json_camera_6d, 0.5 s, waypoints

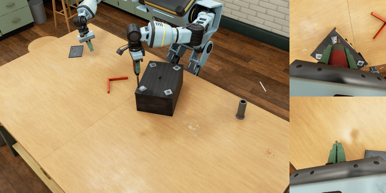R -374 -331 2116, 31 85 42, -93 37 -6, 2. L -40 -146 1566, 6 75 66, -26 -63 73, 36. Base. Camera 1210, -6 -74 -67
{"right": {"position": [-0.374, -0.331, 2.116], "rotation": [0.207, 0.367, -0.907, -0.927, 0.369, -0.062], "gripper": 0.002}, "left": {"position": [-0.040, -0.146, 1.566], "rotation": [-0.963, 0.220, -0.158, -0.264, -0.628, 0.732], "gripper": 0.036}, "base": [0.000, 0.000, 0.000]}

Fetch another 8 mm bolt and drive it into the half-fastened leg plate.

{"right": {"position": [-0.292, -0.272, 2.039], "rotation": [0.237, 0.080, -0.968, -0.847, 0.504, -0.165], "gripper": 0.000}, "left": {"position": [-0.041, -0.142, 1.569], "rotation": [-0.962, 0.223, -0.155, -0.264, -0.629, 0.732], "gripper": 0.001}, "base": [0.000, 0.000, 0.000]}
